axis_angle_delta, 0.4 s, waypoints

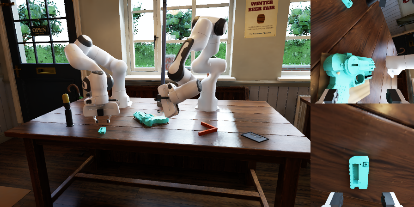R 621 -244 70, 0 0 -100, -30 95 0, 51. L 483 57 138, -18 -87 -47, -50 -33 80, 65. Camera 1712 312 474, -95 -21 -25, -21 98 -2

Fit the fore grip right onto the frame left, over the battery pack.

right position: -0.1 -0.7 -5.8; rotation: 0.08 0.25 -0.96 1.2
left position: 0.0 0.0 0.0
